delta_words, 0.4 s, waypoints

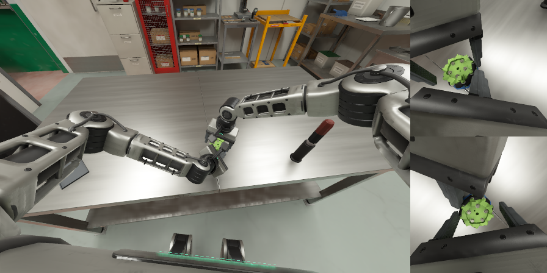R 53 486 362, -15 99 7, -91 -16 38, 90. L 75 503 319, 47 60 65, 52 40 -75, 0. Base. Head 5 50. Camera 524, 0 77 64, 100 0 0

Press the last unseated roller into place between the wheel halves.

R left 6 up 3 away 1 cw 3 tipleft 1 close 1 L right 1 down 2 away 1 tipaway 0 B500500500
